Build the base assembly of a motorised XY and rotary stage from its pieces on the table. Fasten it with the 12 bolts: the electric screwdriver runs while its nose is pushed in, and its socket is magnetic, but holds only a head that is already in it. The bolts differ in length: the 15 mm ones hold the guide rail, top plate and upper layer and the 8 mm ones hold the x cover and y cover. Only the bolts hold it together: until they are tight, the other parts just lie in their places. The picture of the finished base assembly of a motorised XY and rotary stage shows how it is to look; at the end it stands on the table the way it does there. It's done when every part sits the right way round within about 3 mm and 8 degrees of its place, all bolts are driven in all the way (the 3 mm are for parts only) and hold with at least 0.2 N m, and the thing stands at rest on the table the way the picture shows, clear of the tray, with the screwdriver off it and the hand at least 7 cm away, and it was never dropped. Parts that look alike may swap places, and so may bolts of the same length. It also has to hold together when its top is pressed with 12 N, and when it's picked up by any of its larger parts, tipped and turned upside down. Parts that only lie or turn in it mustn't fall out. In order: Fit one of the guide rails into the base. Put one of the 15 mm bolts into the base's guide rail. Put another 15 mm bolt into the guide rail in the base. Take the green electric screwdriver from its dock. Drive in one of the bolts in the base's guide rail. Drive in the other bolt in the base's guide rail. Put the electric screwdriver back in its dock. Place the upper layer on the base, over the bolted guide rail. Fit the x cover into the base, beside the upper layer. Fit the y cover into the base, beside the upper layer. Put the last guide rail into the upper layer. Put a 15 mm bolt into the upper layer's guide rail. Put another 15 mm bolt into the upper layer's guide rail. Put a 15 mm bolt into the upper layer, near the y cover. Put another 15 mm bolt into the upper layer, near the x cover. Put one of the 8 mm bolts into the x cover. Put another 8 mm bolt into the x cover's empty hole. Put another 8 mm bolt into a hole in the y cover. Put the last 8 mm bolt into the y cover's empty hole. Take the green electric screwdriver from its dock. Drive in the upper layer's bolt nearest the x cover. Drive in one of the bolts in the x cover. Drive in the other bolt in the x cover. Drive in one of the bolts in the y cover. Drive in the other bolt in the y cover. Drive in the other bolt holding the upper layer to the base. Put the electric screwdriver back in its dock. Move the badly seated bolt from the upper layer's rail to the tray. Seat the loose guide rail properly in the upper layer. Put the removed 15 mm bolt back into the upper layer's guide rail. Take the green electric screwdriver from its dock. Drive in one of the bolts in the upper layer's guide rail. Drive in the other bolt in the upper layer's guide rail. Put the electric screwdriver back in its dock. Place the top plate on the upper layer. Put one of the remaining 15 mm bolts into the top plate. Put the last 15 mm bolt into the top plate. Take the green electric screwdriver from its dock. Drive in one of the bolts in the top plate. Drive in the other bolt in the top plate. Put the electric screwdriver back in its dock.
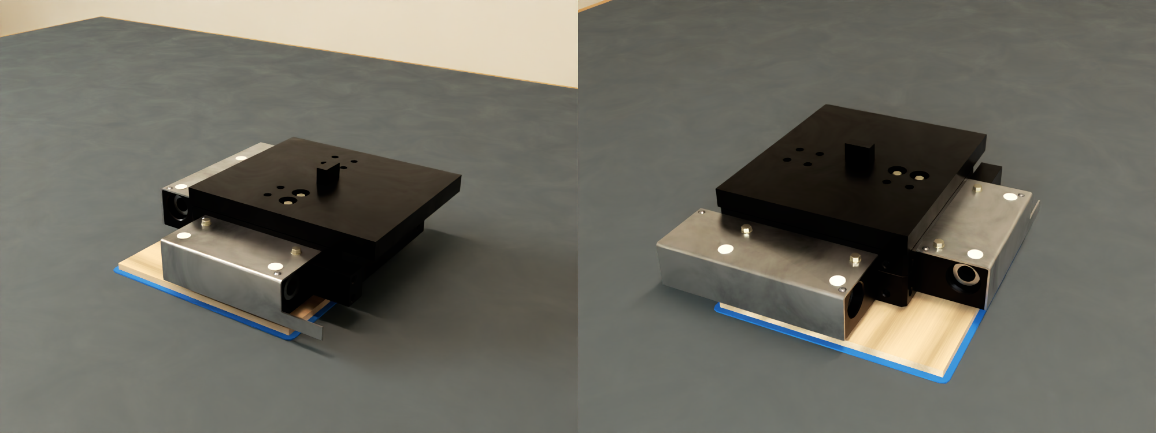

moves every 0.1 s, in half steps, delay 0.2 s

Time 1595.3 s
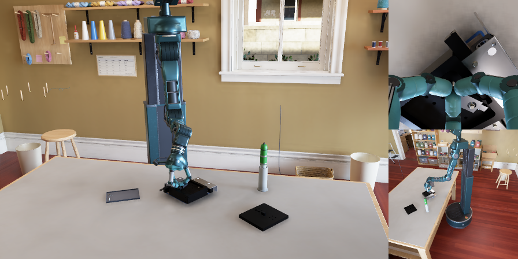C518 R477685620501600500549499587005t500489637i509505637m491505637e472628700

R501500498501566503500
R501500498501566503500
R501500498500566500500
R501498498500566500500
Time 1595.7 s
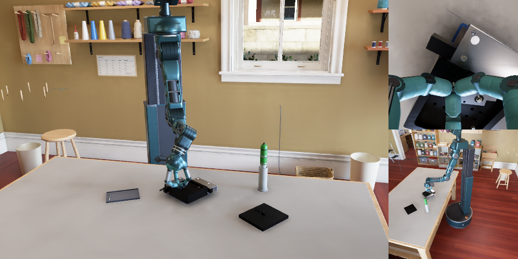C518 R477685620501600500580499560005t500489637i509505637m491505637e475625695

R500498500502564501500
R500498500502556501500
R500500500502532501500
hold
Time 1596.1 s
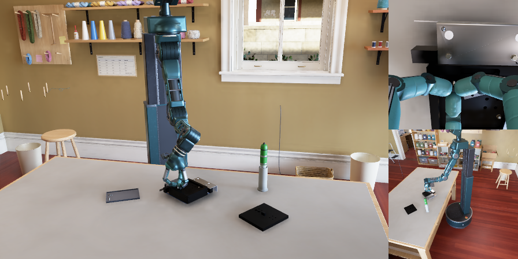C518 R477685620500600500598500518005t500489637i509505637m491505637e477621687

R500500500500500500500
hold
hold
hold
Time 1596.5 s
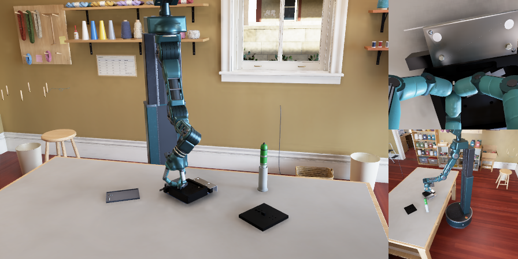C518 R477685620500600501600500504005t500489637i509505637m491505637e478620684

hold
hold
hold
hold
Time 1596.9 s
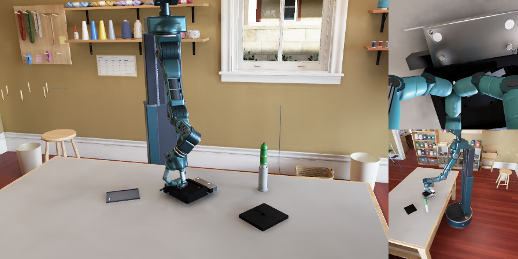C518 R477685620500600500600500504005t500489637i509505637m491505637e478620684

Rt500504500i496498500m503498500
Rt500506500i495497500m505497500
Ri495497499
Rt500502498i497498497m503499497
Rt500502496i496497495m504498495
hold
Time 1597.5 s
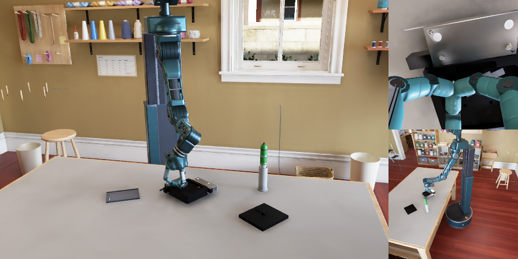C518 R477685620500600500600500504000t500492638i507504638m493504638e478620684

Rm504498497
Rt500503498
hold
hold
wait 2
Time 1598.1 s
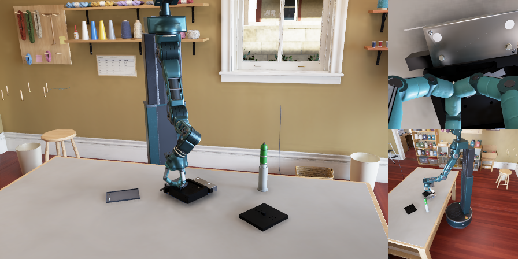C518 R477685620500600500600500504000t500492636i508504637m493504637e478620684

hold
hold
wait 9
R500500500500498500500
R500500500500476500500
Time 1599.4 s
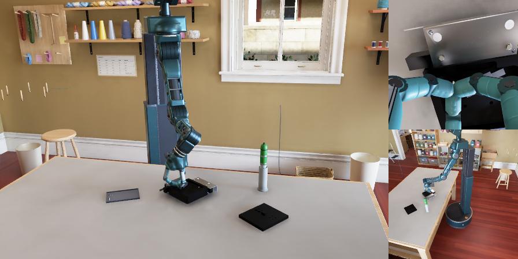C518 R477685620500600500600500504000t500492636i508504637m493504637e478620684

R500500500500452500500
R500500500500438500500
R500500500498434499500
R500500500498434499500
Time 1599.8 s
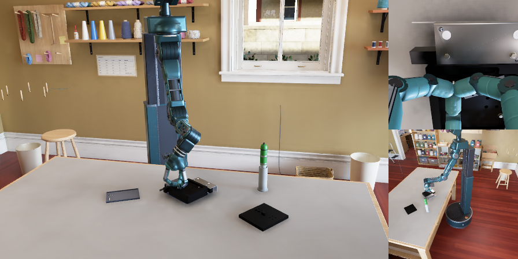C518 R477685620500600501597500525000t500492636i508504637m493504637e477621687

R500500500498434499500
R499500502500436500500
R499500502500436500500
R500500500501438498500
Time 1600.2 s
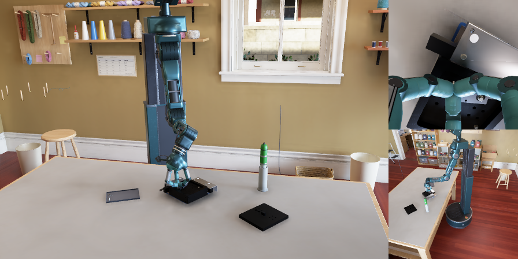C518 R477685620500600500575500567000t500492636i508504637m493504637e475625695

R500500500499458497500
R500500500498482499500
hold
hold
